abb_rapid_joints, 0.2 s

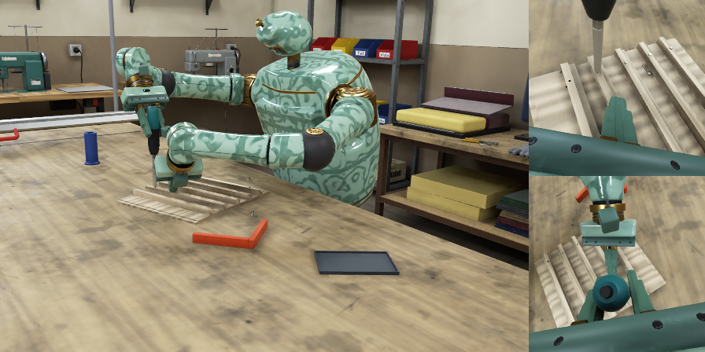R joints 115 23 -75 79 -96 89 -60, 625 0 175, 1 61 -79, 100 0 1, 29. L joints 99 33 -80 80 -84 82 -89, 605 54 38, -18 -69 -70, -97 26 -1, 0. Torso joints 116. Base. Camera 1205 1282 439, -57 -78 -26, -81 58 2
T_ROB_R: MoveAbsJ [115.2,23.3,-75.2,79.0,-95.7,89.2,-59.9], vmax, fine, tool0;
T_ROB_R: g_MoveTo 29.4;
T_ROB_L: MoveAbsJ [99.3,32.7,-79.5,80.2,-83.9,82.4,-89.4], vmax, fine, tool0;
T_ROB_L: g_MoveTo 0.0;
Set_torso [115.6];
Set_base [0.0,0.0,0.0];

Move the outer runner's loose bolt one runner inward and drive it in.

T_ROB_R: MoveAbsJ [115.2,23.0,-75.5,78.5,-95.8,89.5,-60.0], vmax, fine, tool0;
T_ROB_R: g_MoveTo 1.2;
T_ROB_L: MoveAbsJ [99.1,32.4,-80.0,79.9,-84.3,82.3,-89.4], vmax, fine, tool0;
T_ROB_L: g_MoveTo 0.3;
Set_base [0.0,-0.2,0.0];
